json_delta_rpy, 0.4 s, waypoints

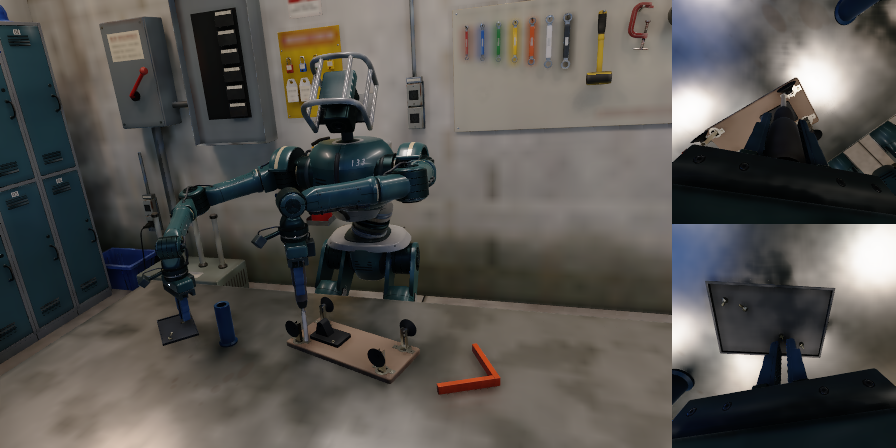R 513 -362 25, 0 0 -100, -47 -88 0, 9. L 548 36 168, 2 -2 -100, -86 -51 0, 35. Base. Camera 1493 541 677, -87 -36 -32, -35 93 -10

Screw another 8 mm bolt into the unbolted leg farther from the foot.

{"right": {"position": {"x": 0.5, "y": -0.3, "z": -9.2}}, "left": {"position": {"x": 0.6, "y": -0.1, "z": -7.1}, "rotation": {"roll": 0.0, "pitch": 0.4, "yaw": -0.1}, "grip": 0.00}}
